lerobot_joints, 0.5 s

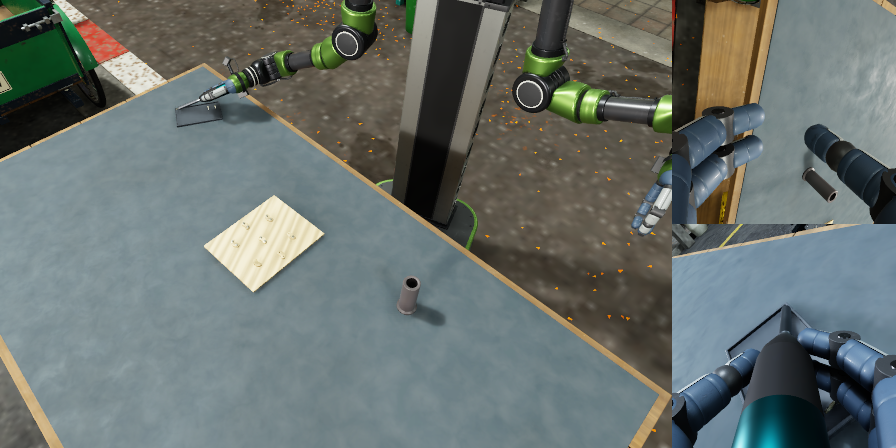R joints 92 -3 67 97 -67 8, 225 -694 56, 42 -81 -41, -88 -26 -39, 21, tips 0 -21 145, 12 17 146, -12 18 146. L joints 68 1 112 70 -86 114, 400 541 257, 54 -8 -84, 82 -15 55, 26, tips 0 22 146, 12 -21 147, -12 -21 147. Torso joints 698. Base. Camera 1194 251 992, -56 -28 -78, -44 90 0
{"right_j1.pos": 92.2, "right_j2.pos": -2.7, "right_j3.pos": 66.9, "right_j4.pos": 97.4, "right_j5.pos": -66.5, "right_j6.pos": 7.9, "right_grip.pos": 17, "right_thumb_x.pos": 0.0, "right_thumb_y.pos": -21.0, "right_thumb_z.pos": 144.6, "right_index_x.pos": 11.5, "right_index_y.pos": 17.1, "right_index_z.pos": 146.1, "right_middle_x.pos": -11.5, "right_middle_y.pos": 17.7, "right_middle_z.pos": 145.9, "left_j1.pos": 68.2, "left_j2.pos": 1.4, "left_j3.pos": 111.6, "left_j4.pos": 70.0, "left_j5.pos": -85.9, "left_j6.pos": 114.4, "left_grip.pos": 20, "left_thumb_x.pos": 0.0, "left_thumb_y.pos": 22.1, "left_thumb_z.pos": 145.7, "left_index_x.pos": 11.5, "left_index_y.pos": -20.9, "left_index_z.pos": 146.8, "left_middle_x.pos": -11.5, "left_middle_y.pos": -20.7, "left_middle_z.pos": 146.7, "t1.pos": 698.5, "forward.pos": 0.0, "left.pos": 0.0, "turn_left.pos": 0.0}

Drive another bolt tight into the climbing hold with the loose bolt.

{"right_j1.pos": 90.1, "right_j2.pos": -4.7, "right_j3.pos": 65.8, "right_j4.pos": 118.1, "right_j5.pos": -62.0, "right_j6.pos": 15.1, "right_grip.pos": 5, "right_thumb_x.pos": 0.0, "right_thumb_y.pos": -1.1, "right_thumb_z.pos": 137.4, "right_index_x.pos": 11.5, "right_index_y.pos": 1.1, "right_index_z.pos": 140.2, "right_middle_x.pos": -11.5, "right_middle_y.pos": -1.6, "right_middle_z.pos": 137.7, "left_j1.pos": 68.2, "left_j2.pos": 1.4, "left_j3.pos": 111.6, "left_j4.pos": 70.0, "left_j5.pos": -85.9, "left_j6.pos": 114.4, "left_grip.pos": 21, "left_thumb_x.pos": 0.0, "left_thumb_y.pos": 22.2, "left_thumb_z.pos": 145.6, "left_index_x.pos": 11.5, "left_index_y.pos": -20.2, "left_index_z.pos": 146.8, "left_middle_x.pos": -11.5, "left_middle_y.pos": -20.7, "left_middle_z.pos": 146.6, "t1.pos": 698.6, "forward.pos": 0.0, "left.pos": -0.1, "turn_left.pos": 0.0}
